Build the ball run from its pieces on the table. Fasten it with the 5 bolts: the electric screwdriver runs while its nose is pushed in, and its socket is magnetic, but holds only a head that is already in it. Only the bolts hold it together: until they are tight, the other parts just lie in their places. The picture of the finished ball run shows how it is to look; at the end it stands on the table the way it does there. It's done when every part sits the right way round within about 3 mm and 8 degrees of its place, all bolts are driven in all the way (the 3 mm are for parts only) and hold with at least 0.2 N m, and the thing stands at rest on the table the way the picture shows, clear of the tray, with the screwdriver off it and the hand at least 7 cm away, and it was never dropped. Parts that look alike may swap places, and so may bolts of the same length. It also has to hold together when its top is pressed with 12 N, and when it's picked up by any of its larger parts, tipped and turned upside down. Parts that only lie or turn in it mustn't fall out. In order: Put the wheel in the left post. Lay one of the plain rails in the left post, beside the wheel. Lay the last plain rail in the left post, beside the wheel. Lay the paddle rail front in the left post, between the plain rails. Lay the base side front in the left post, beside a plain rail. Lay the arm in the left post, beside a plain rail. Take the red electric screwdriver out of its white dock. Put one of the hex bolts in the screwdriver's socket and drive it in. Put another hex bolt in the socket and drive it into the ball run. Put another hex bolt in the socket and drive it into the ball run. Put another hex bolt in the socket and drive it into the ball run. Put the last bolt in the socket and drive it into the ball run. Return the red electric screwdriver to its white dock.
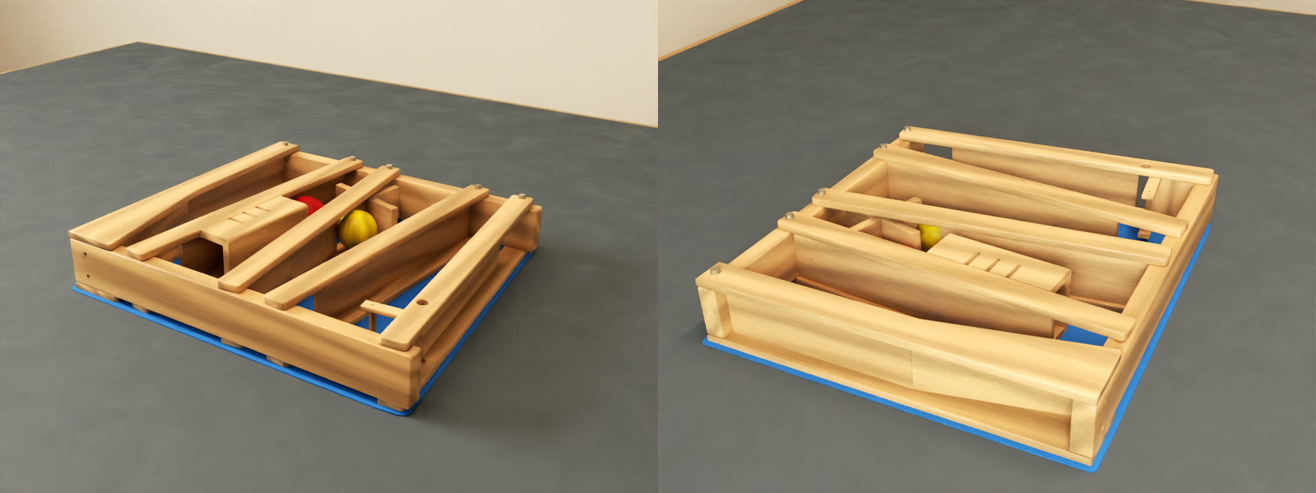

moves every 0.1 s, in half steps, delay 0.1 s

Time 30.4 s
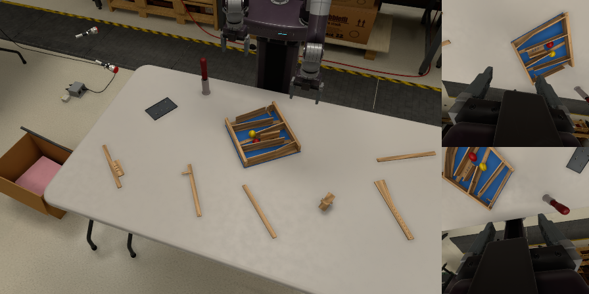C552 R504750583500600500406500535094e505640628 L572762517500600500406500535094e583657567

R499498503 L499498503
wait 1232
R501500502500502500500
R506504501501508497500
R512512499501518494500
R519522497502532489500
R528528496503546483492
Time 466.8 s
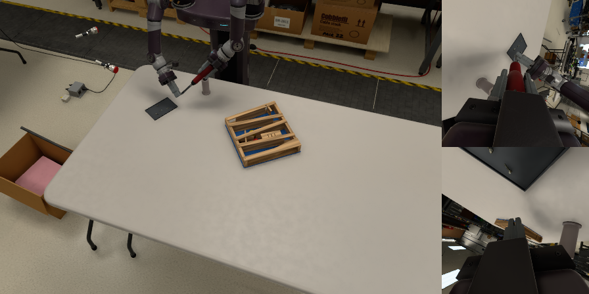C552 R431822591548566443528550582002e415722653 L463793597427566485432430523034e512688624

R507494503
R507494503
R507494503 L499498503521480506500
L499500503553452511500
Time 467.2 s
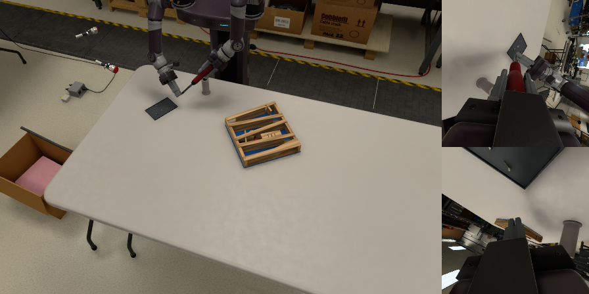C552 R432822591548567443528550582003e416721653 L463793597427566485432428515034e512688624

L499500503569436514500
L501498502572432514500
L501498502575432515500
L501498502574434513500
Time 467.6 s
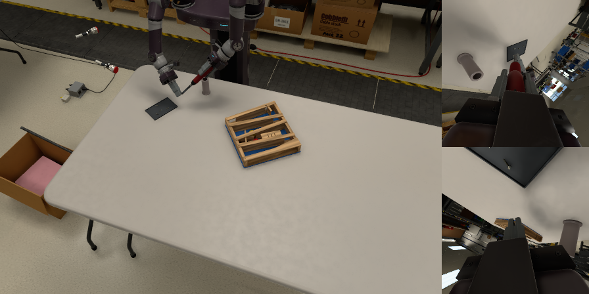C552 R432822591548566443528550582003e416721653 L463793597428567485446431452034e511687622

L499498503544458509500
L499498503508492502500
R501496502 L501498502494506499500
L501498502
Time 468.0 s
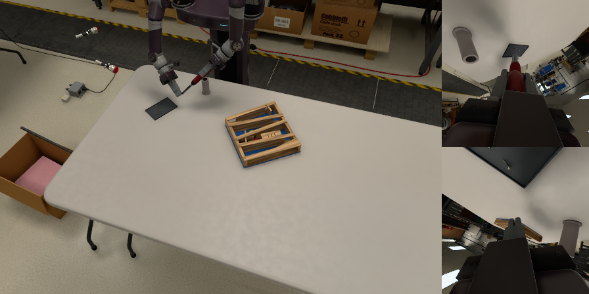C552 R432822591548567443528550582002e416721653 L463793597428568486462445426034e510686620

hold
hold
hold
L499498503
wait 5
R501498502499500498510
hold
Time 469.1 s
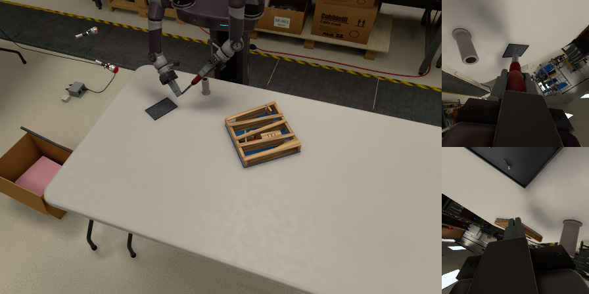C552 R432821591548566443528550582002e416721653 L463793597428568485462444426034e510686620

R501498502
L501496502498500501500
hold
hold
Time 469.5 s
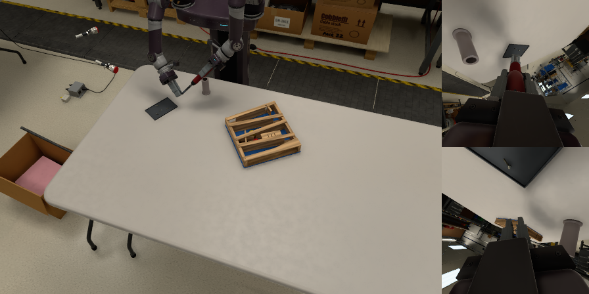C552 R432821591549566443528550582012e416721653 L463793597428568485462444427034e510687620

hold
hold
hold
hold
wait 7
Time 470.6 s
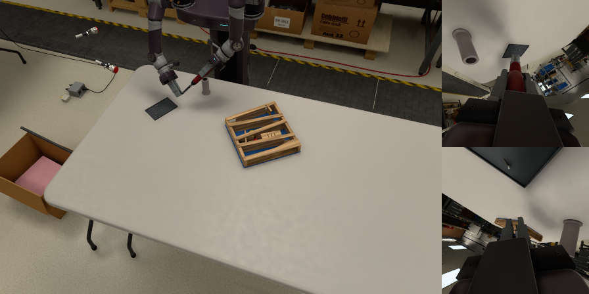C552 R432821591549566443528550582012e416721653 L463793597428568485462444427034e510687620

hold
hold
hold
hold
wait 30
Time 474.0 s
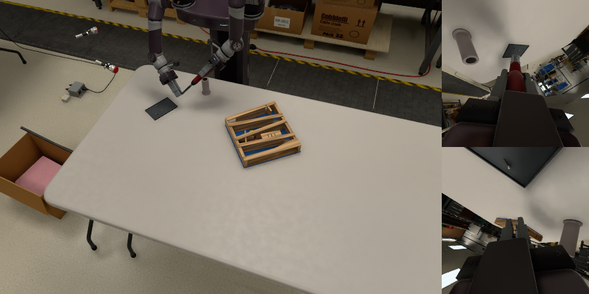C552 R432821591549566443528550582012e416721653 L463793597428568485462444427034e510687620

R499496503 L501494502
R497492507 L505492504
R492490513498496504500 L504486507498506501500
R482488519495490511500 L498476511497516502500
R469490526491482516500 L486468519497526502500
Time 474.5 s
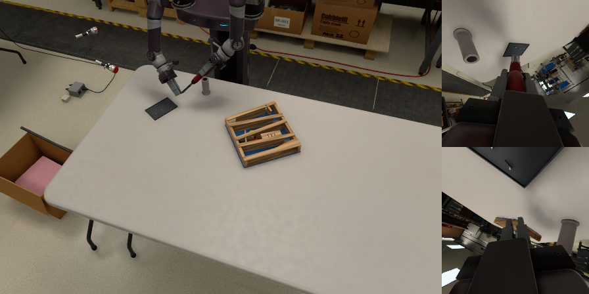C552 R430820594548567443524552582012e415719655 L463791598427567489458443430034e511684621

R459494532487470523500 L473464525494540502500
R452500537482460531500 L466462528490552499500
R446504538478452539500 L463466527487562494500
R443508541476448543503 L470470520483568489500
